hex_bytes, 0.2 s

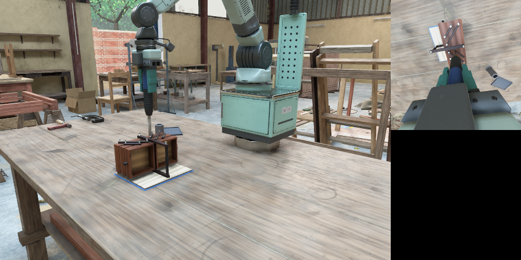R -156 108 941, 0 100 0, -72 0 70, 31. Camera 389, 0 26 97, 100 1 0

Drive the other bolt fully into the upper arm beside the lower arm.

80080081D800800800FEE
